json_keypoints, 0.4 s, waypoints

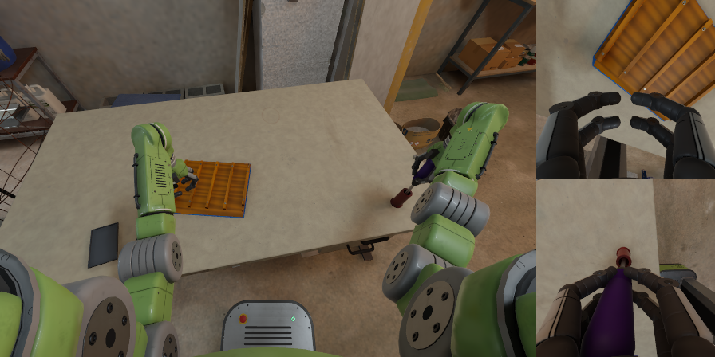R 535 -532 950, -3 2 -100, -100 0 3, 8, tips 19 -19 145, 18 5 145, -18 5 145, -18 -20 145. L 513 300 912, 0 0 -100, 57 -82 0, 12, tips 19 14 131, 18 -14 131, -18 -14 131, -18 14 131. Base. Head 0 56. Camera 106 -2 1586, 56 0 -83, 0 -100 0
{"right": {"points": [538.9, -535.3, 1070.3, 549.3, -532.4, 949.9, 521.5, -532.4, 950.7], "thumb": [19.4, -18.6, 145.2], "index": [18.4, 5.2, 144.6], "middle": [-18.4, 5.2, 144.7], "ring": [-18.4, -20.1, 145.3]}, "left": {"points": [512.8, 300.1, 1031.6, 521.9, 287.2, 911.6, 503.9, 313.1, 911.6], "thumb": [18.6, 13.6, 130.5], "index": [18.4, -13.9, 130.5], "middle": [-18.4, -14.2, 130.6], "ring": [-18.4, 14.3, 130.8]}, "base": [0.0, 0.0, 0.000], "head": [0.000, 0.977]}

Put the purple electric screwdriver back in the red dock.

{"right": {"points": [537.8, -535.3, 1022.9, 545.0, -532.7, 902.8, 525.0, -532.7, 903.2], "thumb": [16.7, -3.4, 139.1], "index": [22.4, -20.7, 127.6], "middle": [-14.4, -16.7, 131.7], "ring": [-14.4, 6.9, 133.3]}, "left": {"points": [512.3, 300.2, 1031.9, 521.4, 287.2, 911.9, 503.4, 313.0, 911.9], "thumb": [18.6, 13.1, 131.2], "index": [18.4, -13.5, 130.3], "middle": [-18.4, -14.3, 130.6], "ring": [-18.4, 14.3, 130.7]}, "base": [0.1, 0.1, 0.000]}
